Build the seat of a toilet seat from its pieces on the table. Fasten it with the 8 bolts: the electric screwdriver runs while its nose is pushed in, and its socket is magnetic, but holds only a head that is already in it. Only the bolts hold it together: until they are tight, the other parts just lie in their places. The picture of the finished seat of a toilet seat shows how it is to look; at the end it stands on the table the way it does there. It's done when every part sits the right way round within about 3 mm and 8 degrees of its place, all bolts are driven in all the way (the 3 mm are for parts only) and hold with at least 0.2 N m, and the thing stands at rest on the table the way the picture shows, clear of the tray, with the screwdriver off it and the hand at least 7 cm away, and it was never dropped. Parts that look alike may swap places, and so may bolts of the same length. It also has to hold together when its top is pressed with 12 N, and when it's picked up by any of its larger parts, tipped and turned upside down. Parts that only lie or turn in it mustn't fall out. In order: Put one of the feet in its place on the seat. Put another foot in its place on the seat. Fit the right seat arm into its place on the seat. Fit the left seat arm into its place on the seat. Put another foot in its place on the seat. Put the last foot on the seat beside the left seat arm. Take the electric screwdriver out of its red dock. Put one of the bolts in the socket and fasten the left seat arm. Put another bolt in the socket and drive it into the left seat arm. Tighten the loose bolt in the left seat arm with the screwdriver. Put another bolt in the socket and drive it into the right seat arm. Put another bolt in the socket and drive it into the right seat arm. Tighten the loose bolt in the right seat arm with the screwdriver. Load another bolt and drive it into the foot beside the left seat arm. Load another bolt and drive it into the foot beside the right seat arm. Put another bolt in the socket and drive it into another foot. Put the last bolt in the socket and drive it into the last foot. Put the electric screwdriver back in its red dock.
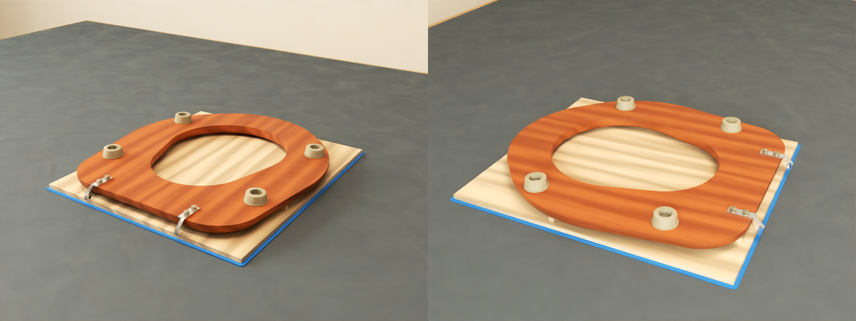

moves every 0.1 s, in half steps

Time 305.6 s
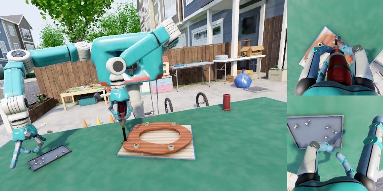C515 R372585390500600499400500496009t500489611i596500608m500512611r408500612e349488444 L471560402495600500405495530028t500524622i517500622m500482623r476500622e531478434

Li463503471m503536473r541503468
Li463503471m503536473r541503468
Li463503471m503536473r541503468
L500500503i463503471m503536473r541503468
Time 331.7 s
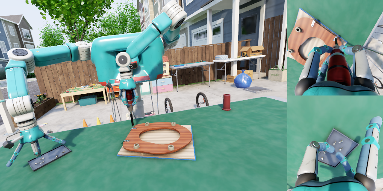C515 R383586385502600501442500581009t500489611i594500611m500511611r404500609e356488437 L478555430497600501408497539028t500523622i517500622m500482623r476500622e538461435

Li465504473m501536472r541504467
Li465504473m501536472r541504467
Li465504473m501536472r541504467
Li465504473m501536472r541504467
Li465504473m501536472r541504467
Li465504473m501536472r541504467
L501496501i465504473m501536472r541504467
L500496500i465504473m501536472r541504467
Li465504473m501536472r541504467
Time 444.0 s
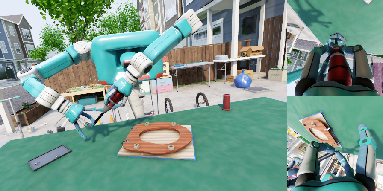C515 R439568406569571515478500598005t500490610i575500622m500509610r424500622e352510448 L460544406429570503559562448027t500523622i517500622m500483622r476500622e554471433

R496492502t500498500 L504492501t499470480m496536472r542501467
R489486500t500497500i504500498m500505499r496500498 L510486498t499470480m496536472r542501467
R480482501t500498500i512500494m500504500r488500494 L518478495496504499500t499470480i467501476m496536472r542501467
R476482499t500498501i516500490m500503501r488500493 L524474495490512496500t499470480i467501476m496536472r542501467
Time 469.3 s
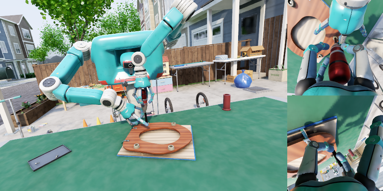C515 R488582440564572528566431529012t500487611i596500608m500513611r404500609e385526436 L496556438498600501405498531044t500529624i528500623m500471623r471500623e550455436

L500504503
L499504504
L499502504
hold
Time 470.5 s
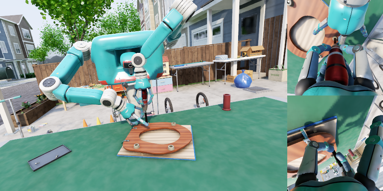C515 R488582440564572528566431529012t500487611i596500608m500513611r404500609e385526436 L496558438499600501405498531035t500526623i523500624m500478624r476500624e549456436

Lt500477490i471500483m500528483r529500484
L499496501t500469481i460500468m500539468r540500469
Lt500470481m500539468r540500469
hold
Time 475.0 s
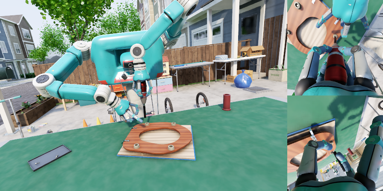C515 R482577439563572528566431529015t500484613i596500608m500513611r404500609e378521435 L495548438498600501405498531024t500519621i518500622m500482622r481500622e552449438

Rt500505497
hold
hold
hold
Lt500474483
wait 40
Li464499471r536499471
Li464499471r536499471
Li464499471r536499471
Li464499471r536499471
Li464499471r536499471
Li464499471r536499471
Li464499471r536499471
Li464499471r536499471
Li464499471r536499471
Li464499471r536499471
Li464499471r536499471
Li464499471r536499471
Li464499471r536499471
Li464499471r536499471
Li464499471r536499471
Li464499471r536499471
Li464499471r536499471
Li464499471r536499471
Li464499471r536499471
Li464499471r536499471
Li464499471r536499471
Li464499471r536499471
Li464499471r536499471
Li464499471r536499471
Li464499471r536499471
Li464499471r536499471
Li464499471r536499471
Li464499471r536499471
Li464499471m500536469r536499471
Li464499471r536499471
Li464499471r536499471
Li464499471r536499471
Li464499471r536499471
Li464499471r536499471
Li464499471r536499471
Li464499471r536499471
Li464499471r536499471
Li464499471r536499471
Li464499471r536499471
Li464499471r536499471
Li464499471r536499471
Li464499471r536499471
Li464499471r536499471
Li464499471r536499471
Li464499471r536499471
Li464499471r536499471
Li464499471r536499471
Li464499471r536499471
Li464499471r536499471
Li464499471r536499471
Li464499471r536499471
Li464499471r536499471
Li464499471r536499471
Li464499471r536499471
Li464499471r536499471
Li464499471r536499471
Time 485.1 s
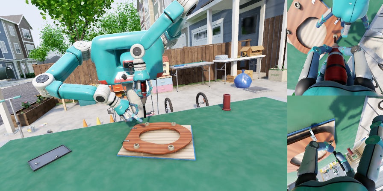C515 R482576439564572528566431529012t500487611i596500608m500513611r404500609e378521435 L495548438499600501405498531024t500519621i518500622m500482622r481500622e552449438

R497496500 Li464499471r536499471
R489494495502502504500 Li464499471r536499471
R476494488503506508500 Li464499471r536499471
R457492479505512513500 Li464499471r536499471
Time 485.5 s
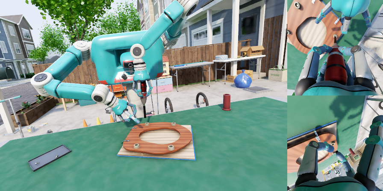C515 R478576437561574528570433526012t500487611i596500608m500513611r404500609e376519435 L495548438498600501405498531024t500519621i518500622m500482622r481500622e552449438

R438492469506516517500 Li464499471r536499471
R421492461508520521500 Li464499471r536499471
R411490458508522524500 Li464499471r536499471
R409490453508524527500 Li464499471r536499471
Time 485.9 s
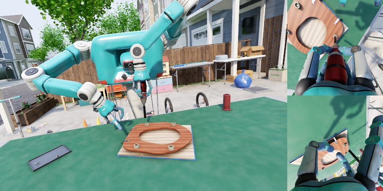C515 R460575428552582523583445510012t500487611i596500608m500513611r404500609e366511437 L495548438498600501405498531024t500519621i518500622m500482622r481500622e552449438

R409490453508526527500t500501499m500498499 Li464499471r536499471
R409492453508526524500t500501500m500499500 Li464499471r536499471
R408492452505526524500 Li464499471r536499471
R411492452504526523500e471458508 Li464499471r536499471
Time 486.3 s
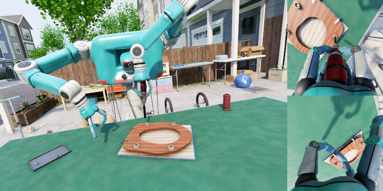C515 R439574417540590518591461490010t500488611i596500608m500512611r404500609e358503439 L495548438499600501405498531024t500519621i518500622m500482622r481500622e552449438

R412492450504526523500 Li464499471r536499471
R412496450502526524500 Li464499471r536499471
R412500450501526523500 Li464499471r536499471
R411500452499528521500 Li464499471r536499471
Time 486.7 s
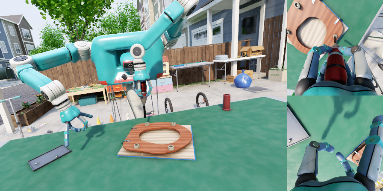C515 R419575406528595513593477470010t500488611i596500608m500512611r404500609e353496441 L495548438499600501405498531024t500519621i518500622m500482622r481500622e552449438

R411498452499528521500 Li464499471r536499471
R411502452499528521500 Li464499471r536499471
R409506453498530523500t500501499m500498499 Li464499471r536499471
R412510456496530521500t500501500m500499500 Li464499471r536499471
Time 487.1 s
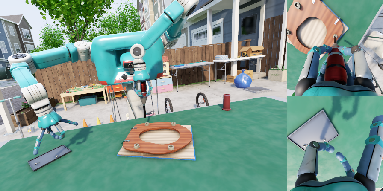C515 R401576396516598508587490453010t500488611i596500608m500512611r404500609e351492443 L495548438498600501405498531024t500519621i518500622m500482622r481500622e552449438

R417514457496528519500 Li464499471r536499471
R422524460495524517500 Li464499471r536499471
R434530465495518514500 Li464499471r536499471
R453528475497512509500 Li464499471r536499471
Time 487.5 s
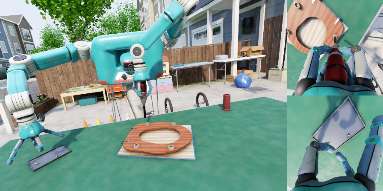C515 R384582387504600503578498438009t500489611i596500608m500511611r404500609e352494443 L495548438499600501405498531024t500519621i518500622m500482622r481500622e552449438

R470522483497508506500 Li464499471r536499471
R486512492 Li464499471r536499471
R494504500 Li464499471r536499471
Li464499471r536499471
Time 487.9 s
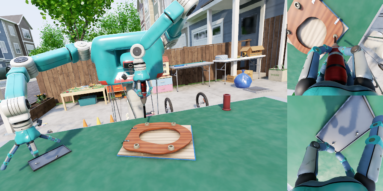C515 R380586384502600502576500435009t500489611i596500608m500511611r404500609e353497442 L495548438499600501405498531024t500519621i518500622m500482622r481500622e552449438

Li464499471r536499471
Li464499471r536499471
Li464499471r536499471
Li464499471r536499471
Li464498471r536499471
Li464498472r536498471
Li464498472r536498471
Li464498471r536498471
Li464498471r536498471
R500500500 Li464498471r536498471
R500504500 Li464498472r536498471
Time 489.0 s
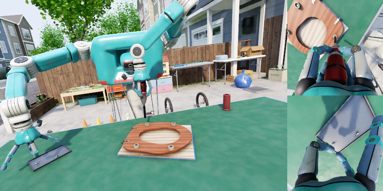C515 R380586384502600502576500435009t500489611i596500608m500511611r404500609e353497442 L495548438499600501405498531024t500519621i518500622m500482622r481500622e552449438

R500514503500502500500 Li464498472r536498471
R500524503 Li464498472r536498471
R500528500500502500500 Li464498471r536498471
R499526499 Li464498471r536498471
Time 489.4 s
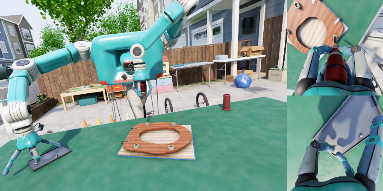C515 R380592384502600502575500434009t500489611i596500608m500511611r404500609e355500441 L495548438499600501405498531024t500519621i518500622m500482622r481500622e552449438

R500522500499502499500 Li464498472r536498471
R500516503 Li464498472r536498471
R500510503 Li464498472r536498471
R499506501 Li464498472r536498471
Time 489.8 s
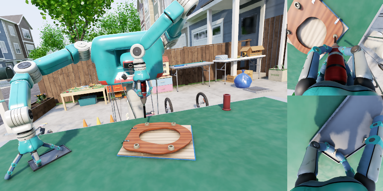C515 R380596384503600502574499433008t500489611i596500608m500511611r404500609e356503441 L495548438498600501405498531024t500519621i518500622m500482622r481500622e552449438

R500502500 Li464498472r536498471
Li464498472r536498471
Li464498472r536498471
Rt500503501m500497501 Li464498472r536498471
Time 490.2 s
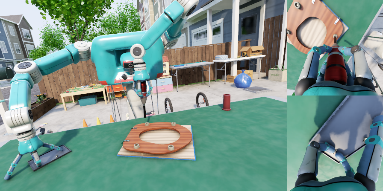C515 R380596384503600501574499433007t500490610i596500608m500510611r404500609e356503441 L495548438498600501405498531024t500519621i518500622m500482622r481500622e552449438

Rt500504501m500496501 Li464498472r536498471
Rt500504501m500496501 Li464498472r536498471
Rt500504501m500496501 Li464498472r536498471
Rt500499500m500499500 Li464498472r536498471
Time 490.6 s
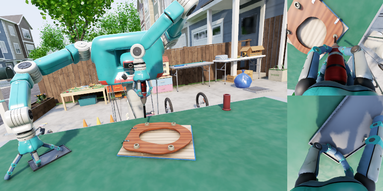C515 R380596384503600501574499433000t500494611i596500608m500506611r404500609e356503441 L495548438498600501405498531024t500519621i518500622m500482622r481500622e552449438

Rt500501498i498500502m500497497r502500501 Li464498472r536498471
Rt500502498i495500504m500496496r504500503 Li464498472r536498471
Rt500503498m500496497r504500503 Li464498472r536498471
Rt500503499i495500504 Li464498472r536498471
